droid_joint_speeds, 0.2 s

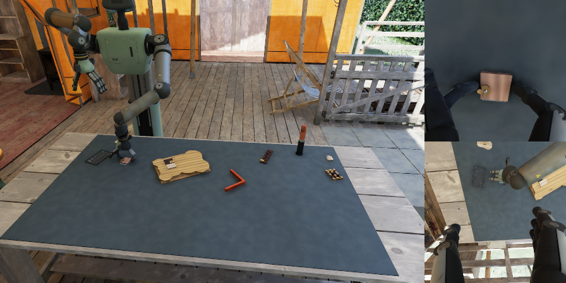R joints 125 3 -112 72 -84 39 64, 573 -15 514, 0 0 -100, 0 100 0, 126, tips 0 -75 145, 23 74 147, 0 74 147, -23 74 147. L joints 58 15 -97 72 -64 -23 41, 466 53 11, -2 -3 -100, 21 98 -4, 57, tips 0 38 136, 23 -102 130, 0 -37 137, -23 -102 129. Torso joints 870. Base. Camera 1810 735 987, -85 -9 -52, -10 99 0

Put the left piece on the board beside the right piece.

[0.00, 0.00, 0.00, 0.00, 0.00, 0.00, 0.00, 0.00, 0.000, 0.000, 0.000, 0.000, 0.000, 0.000, 0.000, 0.000, 0.000, 0.000, 0.000, 0.000, -0.02, -0.01, -0.01, -0.02, 0.03, -0.01, -0.02, 0.64, 0.000, -0.026, -0.003, 0.000, 0.024, 0.019, 0.000, 0.041, -0.008, 0.000, 0.015, 0.014, 0.000, 0.000, 0.000, 0.00]
